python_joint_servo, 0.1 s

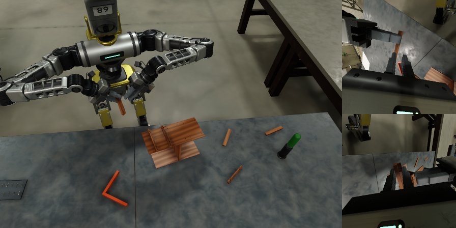R joints 96 57 -83 134 -68 53 -106, 307 -40 1056, 0 70 -71, 0 71 70, 17. L joints 100 48 -84 124 -65 53 -106, 344 8 1082, 0 -71 -71, 0 71 -71, 16. Torso joints 394. Base. Camera 1083 -109 1880, -57 26 -78, 38 92 3
right.servo_j([1.675, 0.997, -1.449, 2.338, -1.191, 0.920, -1.843])
right.gripper.move(0.017)
left.servo_j([1.753, 0.833, -1.472, 2.156, -1.135, 0.934, -1.854])
left.gripper.move(0.016)
torso.move(0.394)
base.move(0.000, 0.000, 0.000)

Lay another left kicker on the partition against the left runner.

right.servo_j([1.672, 0.987, -1.454, 2.339, -1.206, 0.909, -1.828])
right.gripper.move(0.000)
left.servo_j([1.748, 0.825, -1.477, 2.157, -1.147, 0.924, -1.847])
